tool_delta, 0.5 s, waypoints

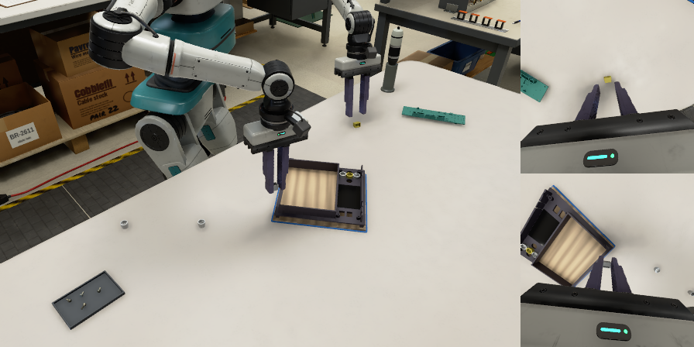R 26 633 784, 0 100 1, -91 0 -42, 18. L 283 674 1188, 5 99 -16, -93 -1 -37, 36. Base. Camera 718, -1 61 79, 100 1 0

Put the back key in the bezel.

R541440496500500433491 L500500499
